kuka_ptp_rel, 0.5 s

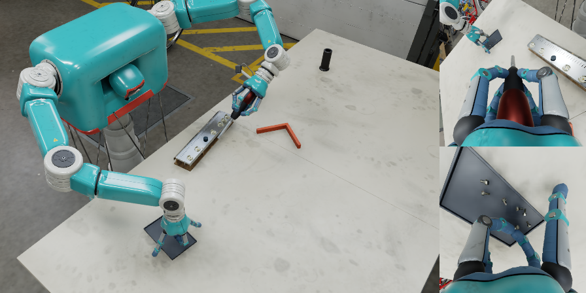R joints 73 42 -76 66 -95 77 -129, 567 -251 18, -1 0 -100, 98 -21 -1, 0, tips 0 -6 109, 81 0 120, 0 6 109, -82 0 119. L joints 92 65 -93 89 -25 58 -162, 487 156 223, -14 -76 -63, -99 7 14, 22, tips 0 19 121, 18 0 121, 0 -17 121, -18 0 121. Torso joints 392. Base. Camera 1098 -713 1091, -45 56 -70, 78 63 0

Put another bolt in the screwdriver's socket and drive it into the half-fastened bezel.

R: PTP_REL {A1 0.30, A2 0.38, A3 0.13, A4 0.55, A5 0.17, A6 0.39, A7 0.21}
L: GRIP(7.4)
